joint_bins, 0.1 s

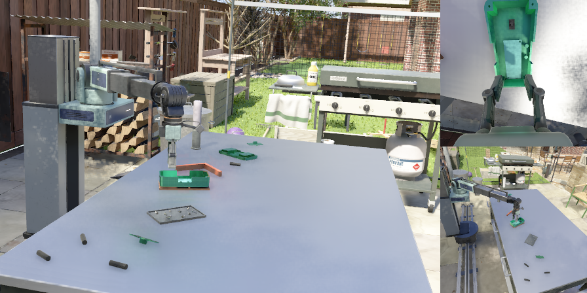R joints 48 92 206 210 0 -93 111, 637 -646 86, 0 0 -100, 37 -93 0, 44. Torso joints 555. Base. Camera 1167 -2313 555, -21 95 -23, 97 23 5

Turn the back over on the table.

128 128 128 128 128 128 128 117 128 128 128 128
